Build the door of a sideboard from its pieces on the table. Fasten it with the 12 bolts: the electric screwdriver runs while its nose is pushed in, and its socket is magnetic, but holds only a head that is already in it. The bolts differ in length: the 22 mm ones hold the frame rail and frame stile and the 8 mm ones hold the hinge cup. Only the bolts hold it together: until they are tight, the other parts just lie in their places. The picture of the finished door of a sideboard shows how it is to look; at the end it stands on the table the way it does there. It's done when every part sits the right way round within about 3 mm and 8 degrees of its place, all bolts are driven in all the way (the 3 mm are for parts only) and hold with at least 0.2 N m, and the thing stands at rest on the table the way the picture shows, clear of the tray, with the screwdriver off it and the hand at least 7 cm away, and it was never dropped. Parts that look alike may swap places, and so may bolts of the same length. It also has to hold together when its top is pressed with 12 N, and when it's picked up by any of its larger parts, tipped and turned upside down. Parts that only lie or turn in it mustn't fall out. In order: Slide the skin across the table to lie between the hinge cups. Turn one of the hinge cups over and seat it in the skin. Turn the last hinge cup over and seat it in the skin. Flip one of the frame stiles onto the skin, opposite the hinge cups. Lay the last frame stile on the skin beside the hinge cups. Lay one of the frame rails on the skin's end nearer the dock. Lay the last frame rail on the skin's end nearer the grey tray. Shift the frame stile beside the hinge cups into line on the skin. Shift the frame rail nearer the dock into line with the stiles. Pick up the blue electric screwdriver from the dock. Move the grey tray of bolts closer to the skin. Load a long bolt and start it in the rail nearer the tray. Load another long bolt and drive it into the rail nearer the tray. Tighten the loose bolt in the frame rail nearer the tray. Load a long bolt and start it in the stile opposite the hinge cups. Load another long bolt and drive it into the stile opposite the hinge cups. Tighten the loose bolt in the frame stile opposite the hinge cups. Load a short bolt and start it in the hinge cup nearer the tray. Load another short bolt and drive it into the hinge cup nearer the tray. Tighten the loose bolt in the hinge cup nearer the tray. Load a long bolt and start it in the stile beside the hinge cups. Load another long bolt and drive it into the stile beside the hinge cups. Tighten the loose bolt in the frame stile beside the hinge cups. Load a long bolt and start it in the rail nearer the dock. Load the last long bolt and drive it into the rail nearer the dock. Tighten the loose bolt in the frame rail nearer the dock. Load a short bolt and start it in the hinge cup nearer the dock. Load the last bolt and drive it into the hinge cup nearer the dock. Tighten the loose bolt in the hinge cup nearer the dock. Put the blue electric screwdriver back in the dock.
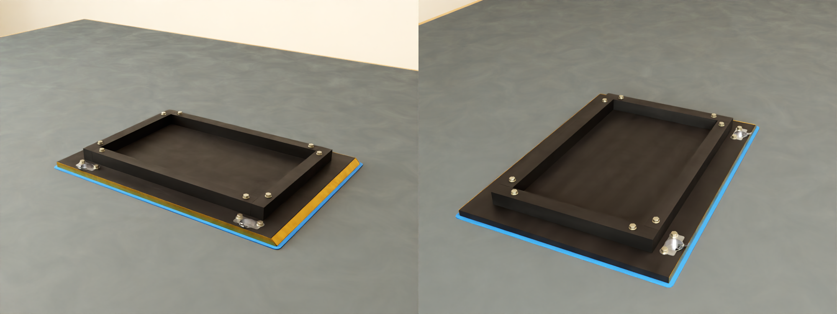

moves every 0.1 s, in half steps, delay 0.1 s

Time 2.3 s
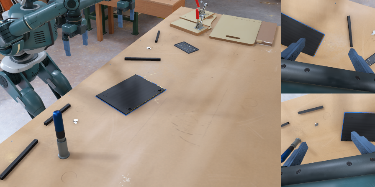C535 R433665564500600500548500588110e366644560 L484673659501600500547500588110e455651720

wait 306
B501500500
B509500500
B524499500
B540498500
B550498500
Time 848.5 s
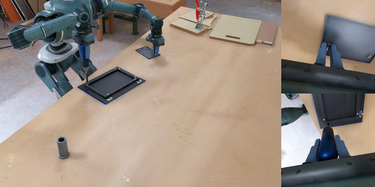C535 R432698610499600499579500438035e369657573 L528748711500600500440500580011e500700780

L502502504
L502502502502500500489
hold
hold
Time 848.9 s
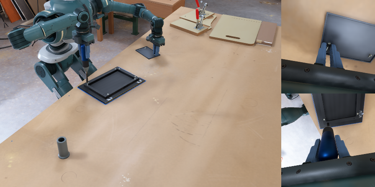C535 R432698610499600499579500438035e369657573 L529748711500600500440500580006e500700779

hold
L498502502500500500500
hold
hold
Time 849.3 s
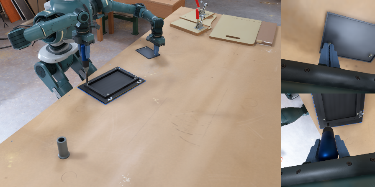C535 R432698610499600499579500438035e369657573 L529748711501600500440500580001e500700780

hold
hold
hold
hold
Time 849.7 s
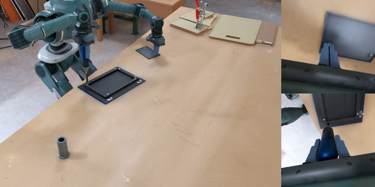C535 R432698610499600499579500438035e369657573 L529748711501600500440500580001e500700780

hold
hold
hold
hold
hold
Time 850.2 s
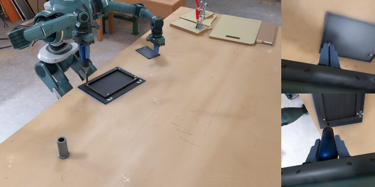C535 R432698610499600499579500438035e369657573 L529748711500600500440500580002e500700780

hold
hold
hold
hold
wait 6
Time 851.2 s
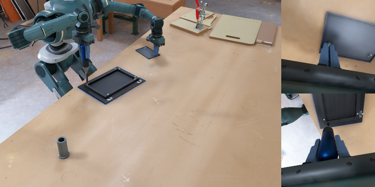C535 R432698610499600499579500438035e369657573 L529748711500600500440500580002e500700780

hold
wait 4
L500500500
R500502500 L500494500
R500506500 L500484500
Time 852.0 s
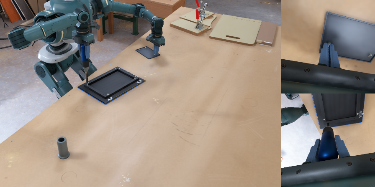C535 R432698610499600499579500438035e369658573 L529747711500600501440500580002e500699780

R500510500 L500474498
R500512500 L492472497496498502500
R500512500 L481472494491498507500
R500510500 L467474489485496514500
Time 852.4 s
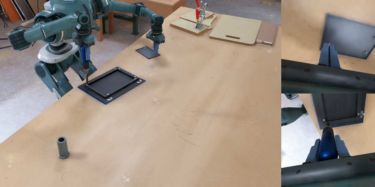C535 R432701610499600499579500438035e368659573 L527742711498600497439501580002e500698781

R500508500 L452476483480494518500
R500510500 L444478480476492523500
L440478482472492523500
R500508500 L438478480472492523500
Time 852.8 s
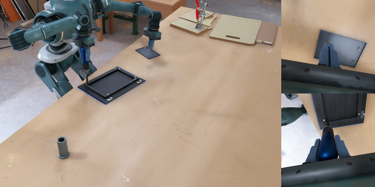C535 R432702610499600499579500438035e369659573 L515737707484597480435505576002e497698786

L437476478472492525500
L443478476472492525500
L451480475472492525500
L459484472472494523500
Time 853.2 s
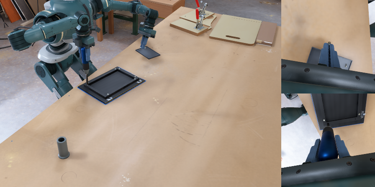C535 R432702610499600499579500438035e369659573 L503732702470586459429508570002e493699792

L464486467472494523500
L470486465472492523500
R500508500 L472486465472492525500
L474486464472492523500
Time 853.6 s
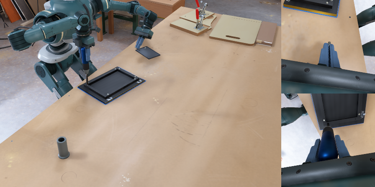C535 R432702610499600499579500438035e369659573 L496729695459570441424509564002e490701795

L474486464472492523500
L478488462474492523500
L488492459472492523500
L498494456472492523500
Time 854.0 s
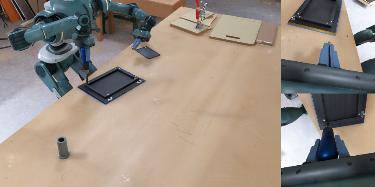C535 R432702610499600499579500438035e369659573 L491726686452548427419508558002e487707795

L503498453472492525500
L505498449474492523500
L507498449474492523500
L507498451474492523500
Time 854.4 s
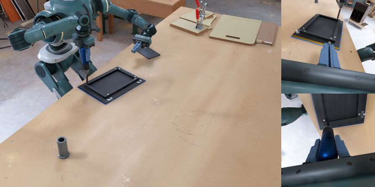C535 R432702610499600499579500438035e369659573 L492726676450524417415504552002e486717788

R500508500 L507500455474492523500
R500506500 L506498463480492518500
R500502500 L503498474485494512500
R500500500 L503500486
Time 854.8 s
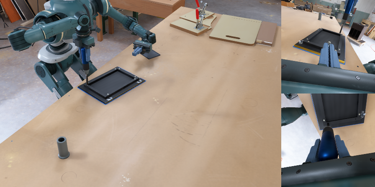C535 R432702610499600499579500438035e369659573 L493725668453504412412500547002e483726782

R500500500 L501500494496500502500
L500500498
L500500500500500500500
R500502500
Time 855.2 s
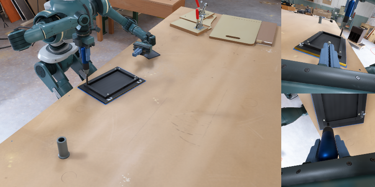C535 R432702610499600499579500438035e369659573 L493725667453502412412500547002e482727781

hold
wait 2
L500500500500500500508
hold
hold
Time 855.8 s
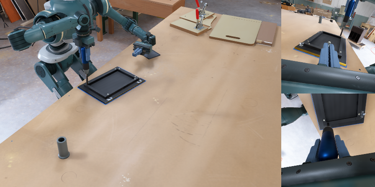C535 R432702610499600499579500438035e369659573 L493725667453502412412500547002e482727781

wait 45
R500500500
R500498500
R500490502
R502478502
R509466509
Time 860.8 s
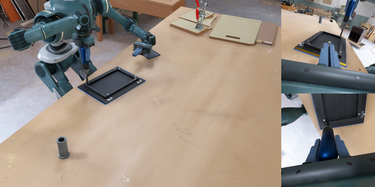C535 R432701610499600499579500438035e369658573 L493725667453502412412500547002e482727781

R518460518
R533458531e545456509
R547458543
R560462556
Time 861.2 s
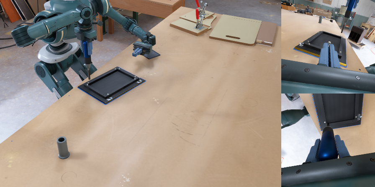C535 R437692615499600499579500438035e379650575 L493725667453502412412500547002e482727781

R569466563
R571470567e588450539
R571472569
R571472569
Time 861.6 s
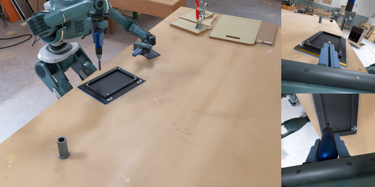C535 R452686629499600499579500438035e398640583 L493725667453502412412500547002e482727781

R573474569 L500500500
R573478569e579470560
R573480569
R573482569
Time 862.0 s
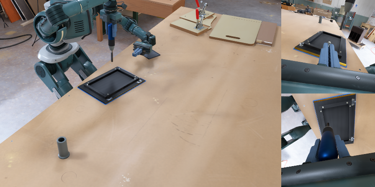C535 R468681644499600499579500438035e416633595 L493725667453502412412500547002e482727781

R574484571
R573484569
R571486567e559494580
R562494558
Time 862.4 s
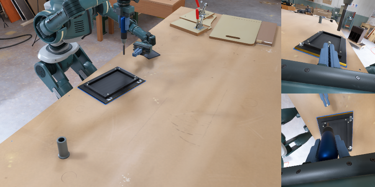C535 R484678659499600499579501438035e430632612 L493725667453502412412500547002e482727781

R551502545
R535508529
R520512514
R508514503
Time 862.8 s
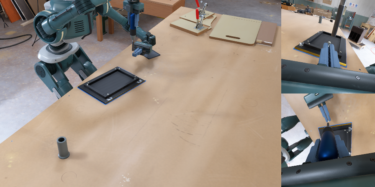C535 R493679668499600499579500438035e437634621 L493725667453502412412500547002e482727781

R502512500
R500508498
hold
R500500500
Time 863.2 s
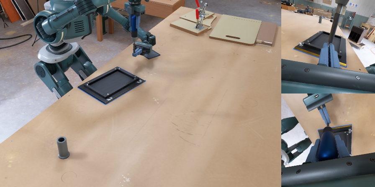C535 R494682668499600499579500438035e437635620 L493725667453502412412500547002e482727781

hold
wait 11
R500498500
R500496498
hold
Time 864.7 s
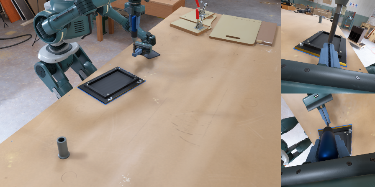C535 R494682668499600499579500438035e437635620 L493725667453502412412500547002e482727781

hold
R500500500
R500504498
R500506498
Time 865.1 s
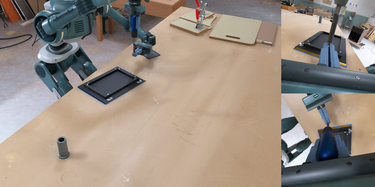C535 R494682668499600499579500438035e437635620 L493726667453502412412500547002e482727781

R500510500
R500512500
R500512500
R500512500
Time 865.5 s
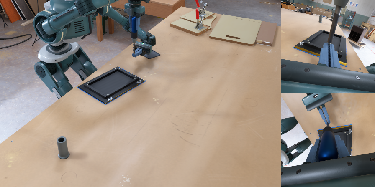C535 R494683668500600499579500438035e437635620 L493726667453503412412500547002e482727781

hold
R500504500
R498500500
R498498500
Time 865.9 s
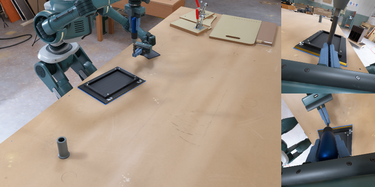C535 R494683668499600500579500438035e437636619 L493726667453503412412500547002e482727781

R500496500
hold
hold
hold
hold
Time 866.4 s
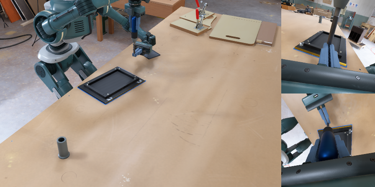C535 R494683668499600500579500438035e437635620 L493726667453503412412500547002e482727781

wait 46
L500498500500500500515
L500498500500500500507
hold
R498498500 L500498504
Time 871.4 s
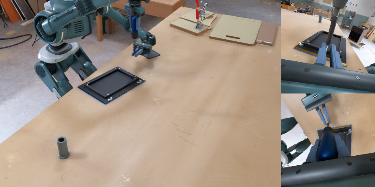C535 R494683668500600499579500438035e437635620 L493726667453503412412500547008e483727781

L503498506
L507500513
R500498498 L512500521500498502500
R497494494 L519500526505492508500
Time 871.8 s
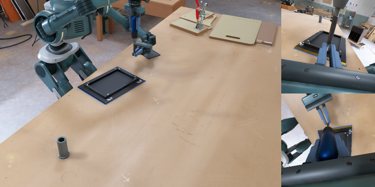C535 R494683668500600500579500438035e437635620 L494725669453503412412500547008e482726782

R495486492 L525500528509484513500
R488484477 L531500525516476518500
R478486460 L534502519523468524505
R470488439 L536502514525462528500
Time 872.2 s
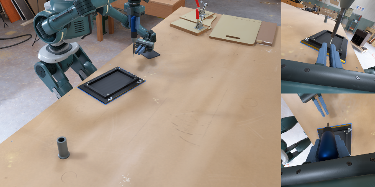C535 R492681664499600499579500438035e434634615 L500725674466506406407486533009e481721791

R462492421e453494436 L534502515525460532500
R457498412 L534502517527458531500
R454502408 L536502516527458531500
R459504418 L530502515523464528500
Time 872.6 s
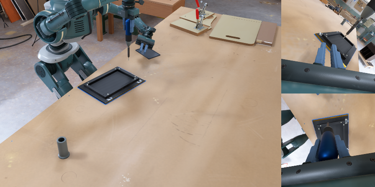C535 R484680647500600499579500438035e423635600 L508726677492521403408462499013e482706800

R467504433 L522502514519470524503
R472504443 L516504516518474520500
R474502446e461506470 L512504517516476518494e515436507
R475502450 L508504515514478519500
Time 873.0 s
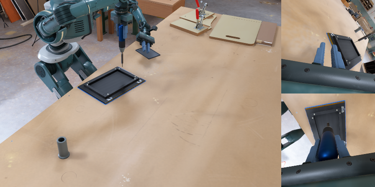C535 R477682632500600499579500438035e414637591 L513726681509535407418449473016e486692803

R477502452 L506506517514478519500
R477502452 L504508518516478516500
R474504446 L506506519516474518500e491506507
R465508429 L505508528521466526500
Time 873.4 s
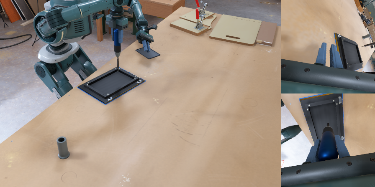C535 R472683622499600499579500438035e406640585 L514727684518546413431444455010e485690804

R457512414 L504512536525460532500
R456516408 L504512538527458531500
R457516410 L500512538527458531500
R459518416e439528478 L496512541527458531500
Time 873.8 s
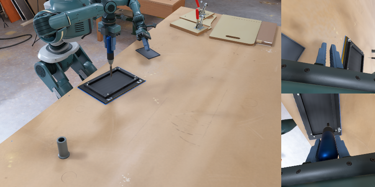C535 R463686603500600499579500438035e392647577 L515730691529566431461442428010e486690803

R462520427 L488512543527460531500
R470520445 L483516546528460533500
R480520462 L477516549528458533500
R490516479 L471518553527458531500
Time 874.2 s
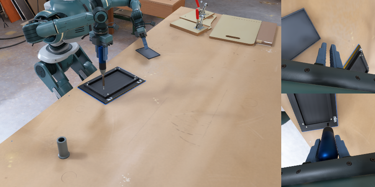C535 R455691589500600499579500438035e383652574 L512732701529584455499453412010e489691800

R495508492 L466518556527460531500e513494487
L464518556528458533500
L465518554528460533500
L465518550525462532500
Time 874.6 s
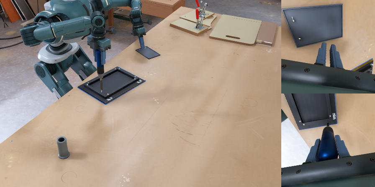C535 R454693587499600499579500438035e382654574 L505736713518596481536475410010e491690798

L468518543523466528500e505496493
L473520533518474520500
L482520522513482513500
R500500500 L489518513507492507500
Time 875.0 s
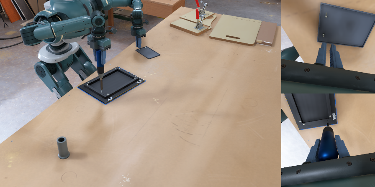C535 R454693587499600499579500438035e382653574 L499740721503600498558497418010e491690797

L497512506502498504500
L500506502
hold
hold
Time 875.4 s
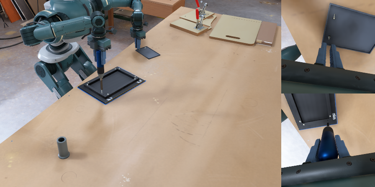C535 R454693587499600499579500438035e382653574 L499742722500600500560500420010e491690797

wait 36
R500498502 L500502502
R502498504 L507504507
R505502506 L513506513
R507504507 L522508516
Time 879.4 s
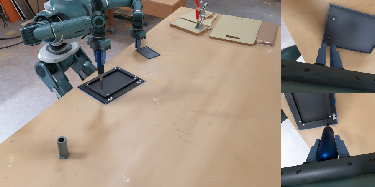C535 R455693588499600499579500438035e383653574 L500743723500600500560500420010e490690799

R507508507 L522510516
R504508504 L516512514500498500500
R500508502 L509514509
R498508500 L504510502
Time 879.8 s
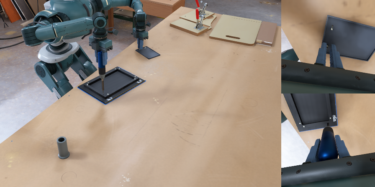C535 R456696589499600499579500438035e384654574 L503745726500600500560500420010e489690801

R500508500 L502506498
R500506500 L502504496
R500504500 L504502496
R500504500 L502504496
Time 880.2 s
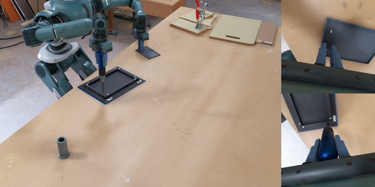C535 R456697589500600499579500438035e384654574 L504747726500600500560500420011e489690800

L502506498
L496504500
L494500499
L491500495
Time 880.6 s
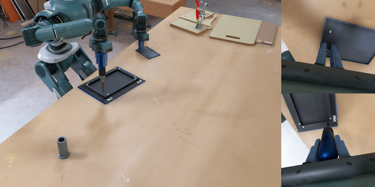C535 R456697589499600499579500438035e384654574 L504747726500600500560500420010e489690800

L489500493
L487500491
L487500491
L491502493
